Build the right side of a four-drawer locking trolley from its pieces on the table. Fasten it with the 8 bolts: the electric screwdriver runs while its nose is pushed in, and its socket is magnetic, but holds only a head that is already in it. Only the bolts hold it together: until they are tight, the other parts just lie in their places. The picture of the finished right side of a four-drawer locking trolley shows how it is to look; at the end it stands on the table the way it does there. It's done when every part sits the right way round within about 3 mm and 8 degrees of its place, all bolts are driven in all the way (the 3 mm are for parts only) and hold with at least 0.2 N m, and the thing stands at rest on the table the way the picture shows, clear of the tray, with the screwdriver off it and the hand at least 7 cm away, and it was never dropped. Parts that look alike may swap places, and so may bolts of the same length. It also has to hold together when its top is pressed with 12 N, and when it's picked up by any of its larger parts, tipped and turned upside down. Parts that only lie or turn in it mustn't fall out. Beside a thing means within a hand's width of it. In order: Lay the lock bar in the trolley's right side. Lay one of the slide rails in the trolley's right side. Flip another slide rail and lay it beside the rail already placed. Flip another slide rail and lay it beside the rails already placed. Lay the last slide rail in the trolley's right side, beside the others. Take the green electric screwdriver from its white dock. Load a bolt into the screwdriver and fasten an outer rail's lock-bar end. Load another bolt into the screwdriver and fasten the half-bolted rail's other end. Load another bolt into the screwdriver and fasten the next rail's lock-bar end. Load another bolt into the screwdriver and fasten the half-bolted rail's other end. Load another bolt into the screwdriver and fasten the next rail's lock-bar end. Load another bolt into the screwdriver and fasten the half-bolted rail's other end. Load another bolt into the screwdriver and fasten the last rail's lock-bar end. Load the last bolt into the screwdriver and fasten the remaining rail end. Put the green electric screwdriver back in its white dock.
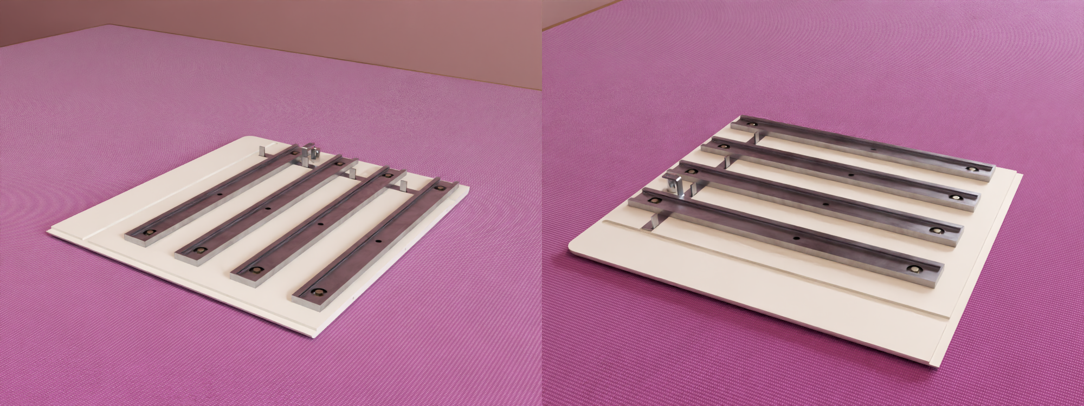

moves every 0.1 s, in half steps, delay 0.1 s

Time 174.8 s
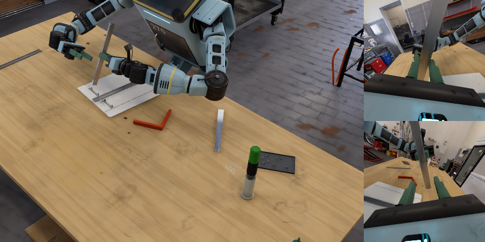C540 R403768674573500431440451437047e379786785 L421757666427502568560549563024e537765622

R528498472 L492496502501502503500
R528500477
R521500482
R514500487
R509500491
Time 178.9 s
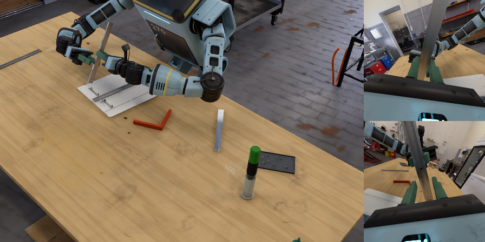C540 R414768663572499431439451437039e381787775 L420757666428500569560550563024e536765622

R508500493
R506500494
hold
hold
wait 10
R500500500500500500461
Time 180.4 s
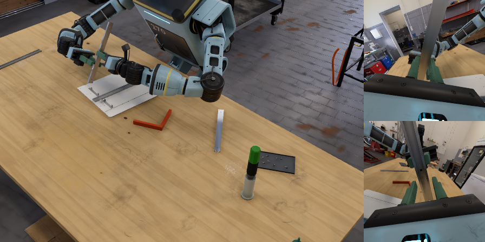C540 R415768661572499431439451437039e381787774 L420757666428500569560550563024e536765622

hold
hold
hold
L500500500
hold
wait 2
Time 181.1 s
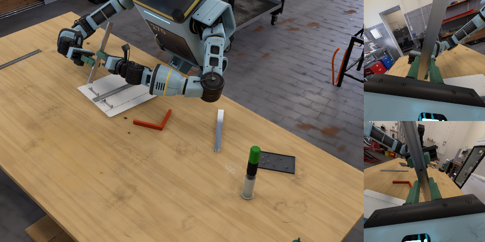C540 R415768661572499431439451437024e381787774 L420757666428500569560550563024e536765622

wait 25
L500500500500500500518
hold
hold
hold
hold
L505500496
L510500490500500500504e513492498
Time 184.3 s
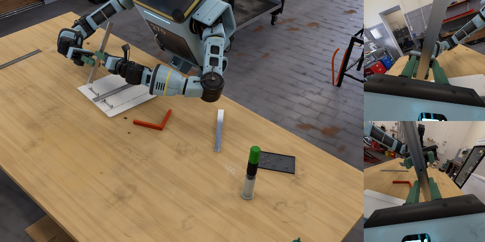C540 R415768661572499431440451437024e381787774 L420757666428500569560550563042e536765622

L523500478
L536500467500500500505
L551504455498500499500
L563506450496500495500
R495498504 L567516452484500483500
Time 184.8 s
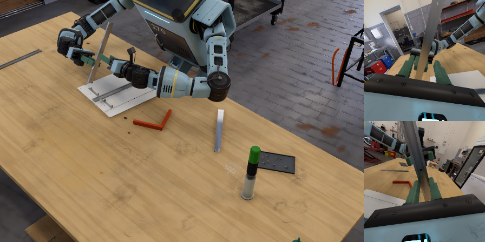C540 R415768661572499431440451437024e381787774 L429757658427502569560550562050e548763622

R487498511 L565528455470500471500
R476500528 L564536457462500461500
R468506542 L564542457461502459500e539430496
R476510541509508496500 L566542453461502459500
R489514528522520493500 L566542453461500459500
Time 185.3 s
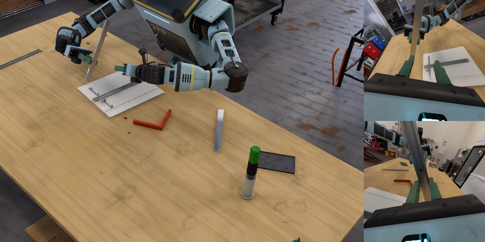C540 R410769668572500430439452437024e380787783 L447766646434542563575545548050e560747620

R502518517532528492500e474456561 L569540455461500459500
R510522515534530491500 L571538456461500459500
R510522515532528492500 L568534457463500462500
R510522515528526490500 L563534459465500463500
R510520515525524491500 L556530462468500467500
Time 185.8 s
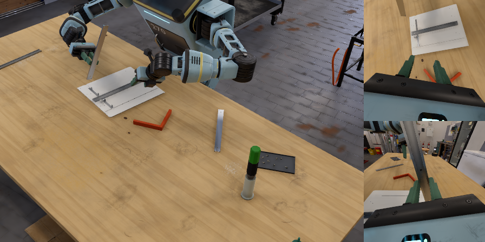C540 R411774673552517417421474445024e372773795 L466776634457581540589530535050e565739622

R510518515523522492500 L549526467472500472500
R509514514522518493500 L546522470476500473500
R510514515522518493500e500496504 L544522469476502473500
R512520516525524491500 L547522466474502472500
R513526518531530489500 L551522464472500472500e500486500
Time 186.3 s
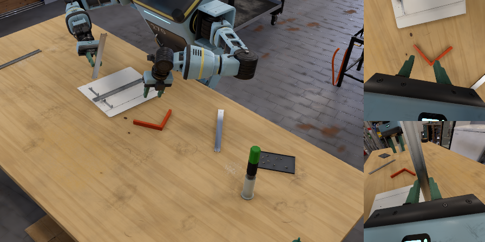C540 R414779677537533413410490458024e370766798 L479783625481596518595513529050e566737622

R514526521532532490500 L546518470476500473500
R514526521532530490500 L534512479481500481500
R514526521531530489500 L521508486489500487500
R514524521532532490500 L514504491495500493500
R515524524532532490500 L505502496497500496500
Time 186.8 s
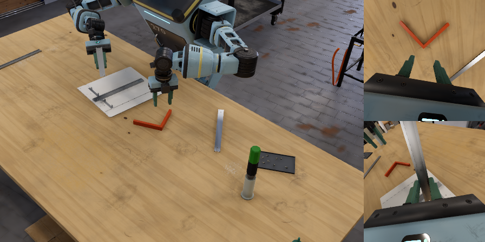C540 R417787683517556419401508485024e372772792 L488787619499600501596501528050e566735622

R516524525532530490500
R516524525532530490500
R516522525532530490500
R520524526532530490500
R519524528532528490500
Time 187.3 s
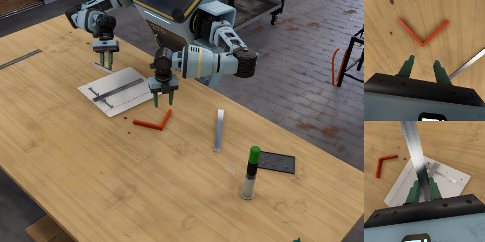C540 R422793690502578437403516518024e374775778 L488787618500600500596500528050e565735622

R519522528532528490500
R520522526532530490500
R521522525532530490500e516500445
R523520526532530490500e506482451
R522520527532530490500e498466456
